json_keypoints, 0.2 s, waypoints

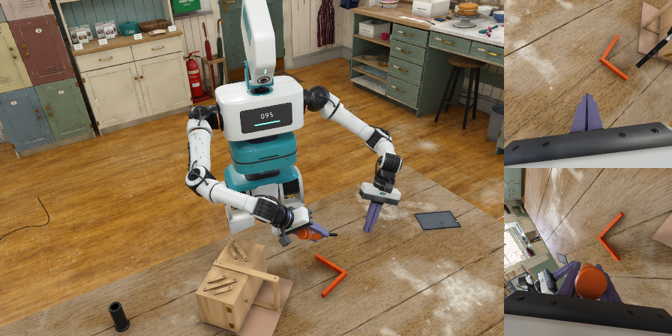R 569 43 954, -12 70 -70, -44 -67 -60, 37. L 505 258 863, 16 -33 -93, -30 -91 27, 2. Base. Camera 1455 -338 1854, -82 16 -55, 25 97 -8
{"right": {"points": [583.0, -41.4, 1037.8, 581.7, 62.0, 970.6, 556.8, 24.0, 936.7]}, "left": {"points": [486.3, 297.3, 974.4, 502.0, 247.8, 865.7, 508.5, 267.8, 859.7]}, "base": [0.0, 0.0, 0.000]}

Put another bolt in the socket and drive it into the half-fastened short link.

{"right": {"points": [582.8, -41.8, 1039.1, 573.6, 49.4, 961.0, 564.7, 35.8, 948.8]}, "left": {"points": [485.0, 272.4, 977.4, 500.9, 220.6, 869.9, 511.3, 237.1, 865.3]}, "base": [-0.1, 0.0, 0.000]}
